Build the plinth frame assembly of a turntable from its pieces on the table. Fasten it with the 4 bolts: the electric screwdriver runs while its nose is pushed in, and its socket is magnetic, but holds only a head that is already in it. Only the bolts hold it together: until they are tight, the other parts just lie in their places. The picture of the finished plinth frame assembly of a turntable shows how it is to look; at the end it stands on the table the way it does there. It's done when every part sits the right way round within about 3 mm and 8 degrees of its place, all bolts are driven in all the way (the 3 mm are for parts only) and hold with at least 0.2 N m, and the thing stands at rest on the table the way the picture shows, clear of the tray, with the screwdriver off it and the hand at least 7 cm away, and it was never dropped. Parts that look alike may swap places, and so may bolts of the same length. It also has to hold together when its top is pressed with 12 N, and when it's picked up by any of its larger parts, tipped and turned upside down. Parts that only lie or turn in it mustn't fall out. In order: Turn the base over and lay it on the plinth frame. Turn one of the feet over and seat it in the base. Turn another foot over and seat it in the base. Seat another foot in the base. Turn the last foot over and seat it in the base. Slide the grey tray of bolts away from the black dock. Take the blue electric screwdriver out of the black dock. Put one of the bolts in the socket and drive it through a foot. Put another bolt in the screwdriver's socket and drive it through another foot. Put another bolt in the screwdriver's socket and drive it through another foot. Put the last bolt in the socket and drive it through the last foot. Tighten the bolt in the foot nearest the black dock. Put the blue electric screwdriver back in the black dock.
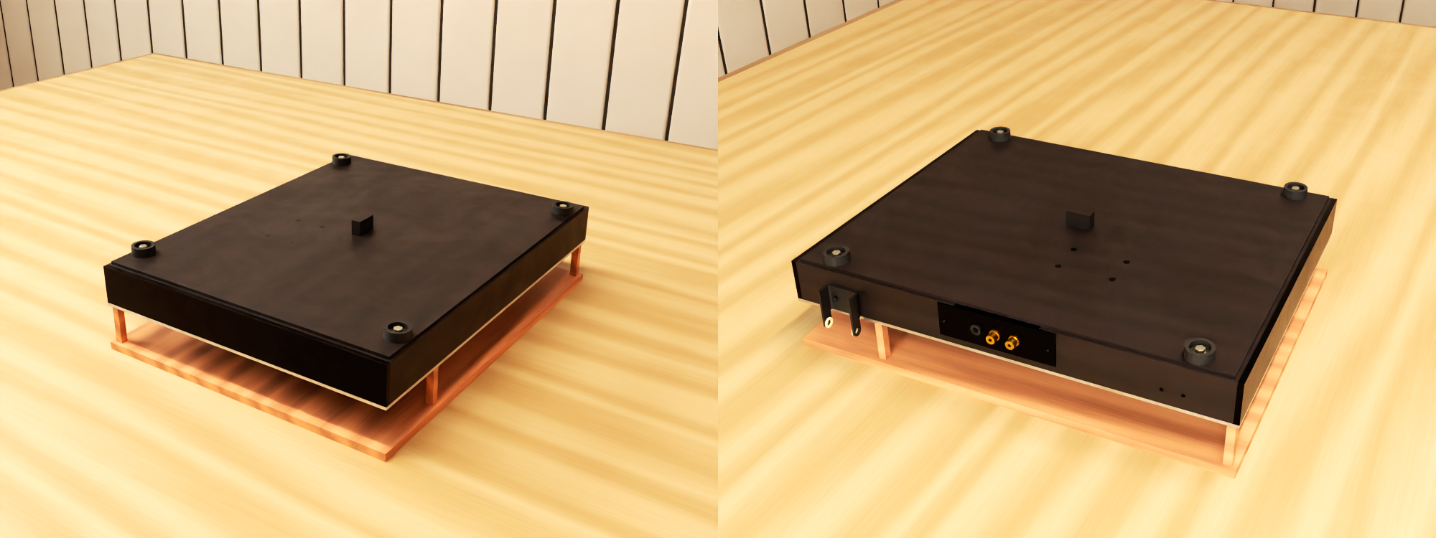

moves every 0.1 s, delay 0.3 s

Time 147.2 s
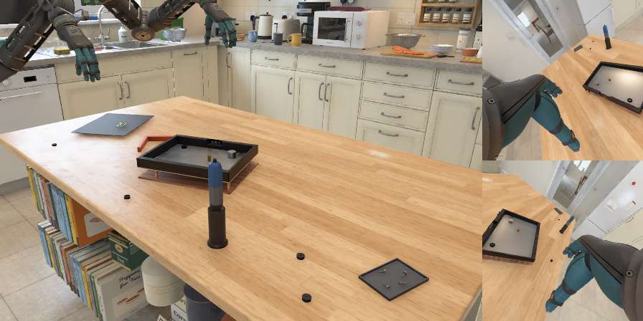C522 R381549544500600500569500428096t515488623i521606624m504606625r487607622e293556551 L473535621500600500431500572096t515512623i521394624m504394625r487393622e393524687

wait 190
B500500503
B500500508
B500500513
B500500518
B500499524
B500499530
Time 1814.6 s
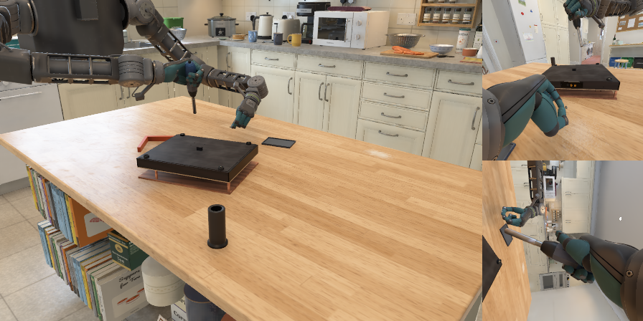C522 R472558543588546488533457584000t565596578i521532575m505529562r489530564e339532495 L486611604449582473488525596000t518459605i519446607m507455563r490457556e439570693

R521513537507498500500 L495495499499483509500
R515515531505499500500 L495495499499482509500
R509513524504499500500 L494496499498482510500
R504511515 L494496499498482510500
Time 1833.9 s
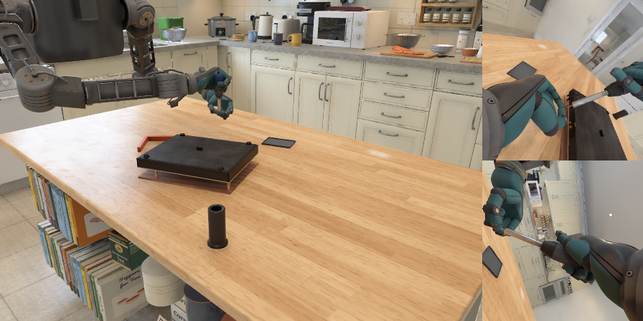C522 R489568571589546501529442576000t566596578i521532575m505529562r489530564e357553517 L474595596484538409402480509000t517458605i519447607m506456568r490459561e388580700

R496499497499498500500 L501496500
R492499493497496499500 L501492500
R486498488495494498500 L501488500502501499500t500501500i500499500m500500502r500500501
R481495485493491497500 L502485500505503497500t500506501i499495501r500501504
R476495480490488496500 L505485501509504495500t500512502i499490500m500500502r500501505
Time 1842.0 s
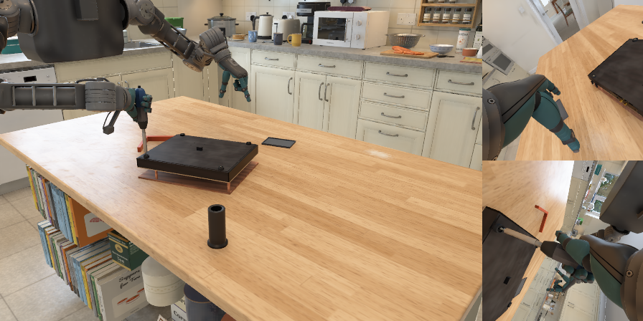C522 R434574538582533546451503587000t566596578i521532575m505529562r489530564e319549498 L489580604500600500415500553072t515513623i515394624m506456575r490460566e445559701

R499502500
R499504500
R499499500
R499499500
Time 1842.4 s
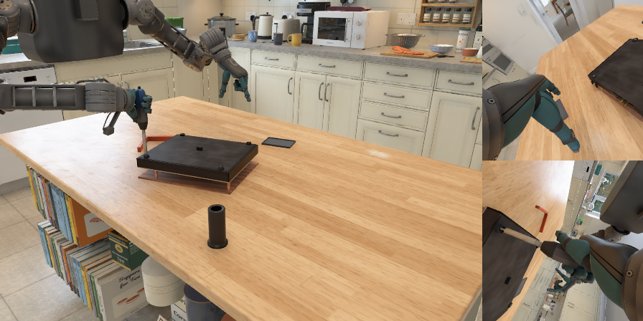C522 R433575538582533546451503587000t565596578i521532575m505529562r489530563e319549498 L489580604500600500415500553072t515513623i515394624m506456575r490460566e445559701

hold
hold
hold
hold
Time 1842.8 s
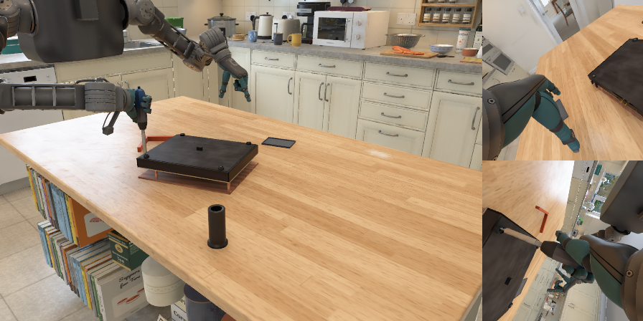C522 R433575538582534546451503587000t565596578i521532575m505529562r489530563e319549498 L489580604500600500415500553072t515513623i515394624m506456575r490460566e445559701

hold
hold
hold
hold
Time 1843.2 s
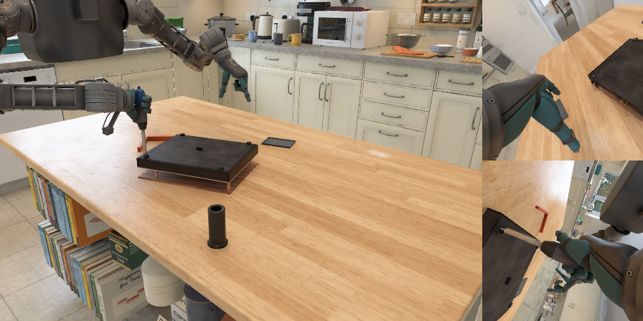C522 R433575538582533546451503587000t565596578i521532575m505529562r489530563e319549498 L489580604500600500415500553072t515513623i515394624m506456575r490460566e445559701

R500499500
hold
R500498500
hold
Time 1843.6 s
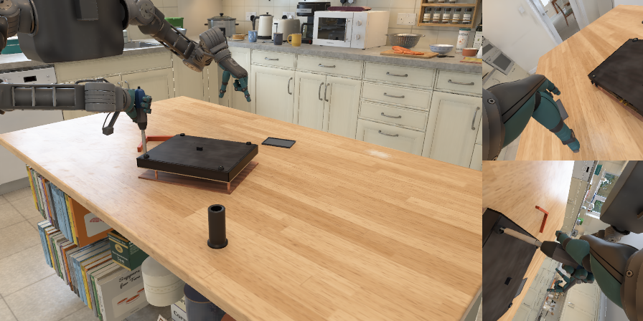C522 R433575538582533546451503587000t565596578i521532575m505529562r489530563e319549498 L489580604500600500415500553072t515513623i515394624m506456575r490460566e445559701

R501499499
R501501499
hold
R500502501
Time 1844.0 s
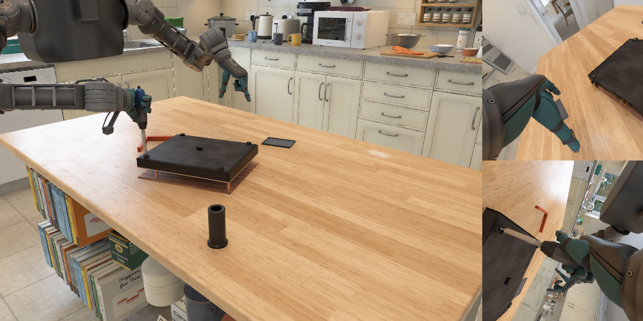C522 R433575538582533546451503587000t565596578i521532575m505529562r489530563e319549498 L489580604500600500415500553072t515513623i515394624m506456575r490460566e445559701

hold
R500503501
hold
hold
hold
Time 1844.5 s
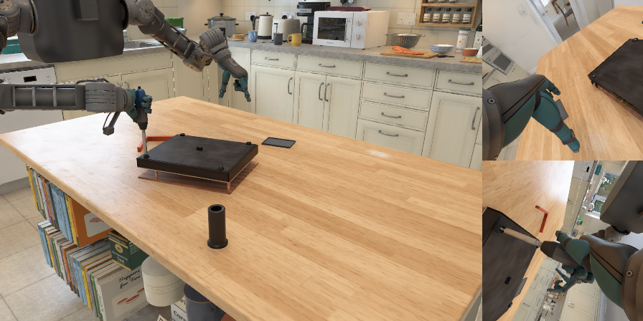C522 R433575538582533546451503587000t565596578i521532575m505529562r489530563e319549498 L489580604500600500415500553072t515513623i515394624m506456575r490460566e445559701

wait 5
R499502500
R499501500
R499499500
R499498500
hold
hold
R500499501
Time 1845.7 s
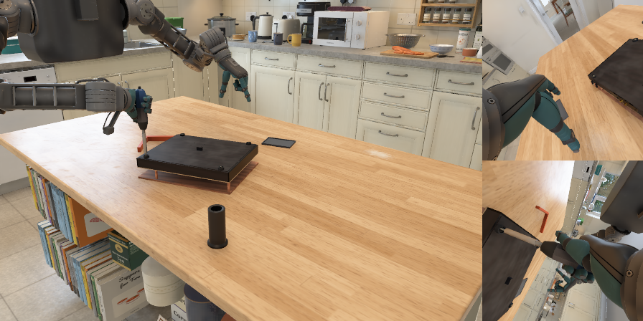C522 R433575538582534546451503587000t565596578i521532575m505529562r489530563e319549498 L489580604500600500415500553072t515513623i515394624m506456575r490460566e445559701

R500500501
R500502500
R501502499
R501503499
hold
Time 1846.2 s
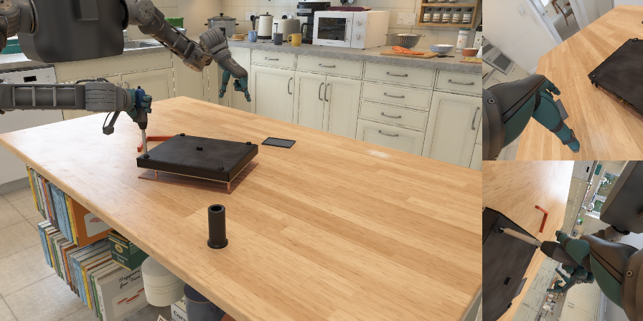C522 R433575539582533546451503587000t565596578i521532575m505529562r489530563e319549498 L489580604500600500415500553072t515513623i515394624m506456575r490460566e445559701

hold
hold
hold
hold
